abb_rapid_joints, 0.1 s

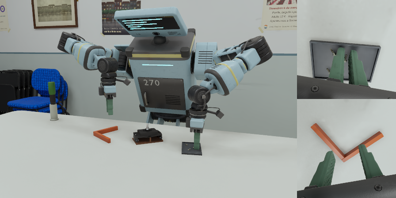R joints 144 35 -117 116 -78 69 -51, 449 -146 120, 0 1 -100, 81 58 0, 42. L joints -41 137 46 108 94 -57 -29, 483 259 16, 0 0 -100, 100 4 0, 9. Torso joints 357. Base. Camera 1408 363 397, -93 -31 -20, -32 95 0
T_ROB_R: MoveAbsJ [143.6,34.8,-117.4,116.0,-78.2,69.4,-50.9], vmax, fine, tool0;
T_ROB_R: g_MoveTo 41.9;
T_ROB_L: MoveAbsJ [-40.7,136.8,46.1,108.5,94.0,-57.0,-28.9], vmax, fine, tool0;
T_ROB_L: g_MoveTo 9.0;
Set_torso [356.9];
Set_base [0.0,0.0,0.0];

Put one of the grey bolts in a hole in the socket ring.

T_ROB_R: MoveAbsJ [143.6,34.7,-117.4,115.9,-78.2,69.4,-50.9], vmax, fine, tool0;
T_ROB_L: MoveAbsJ [-41.1,137.0,46.0,108.2,93.8,-56.7,-28.8], vmax, fine, tool0;
T_ROB_L: g_MoveTo 9.5;
Set_base [0.0,-0.1,0.0];
